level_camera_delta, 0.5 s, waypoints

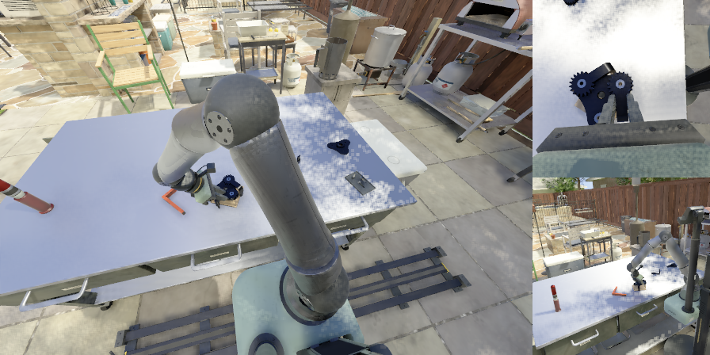R -166 573 367, 49 85 21, 38 0 -92, 20. Base. Head -13 52. Camera 651, 0 78 62, 100 0 0

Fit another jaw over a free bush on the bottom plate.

R498506500500500500490 B500500500
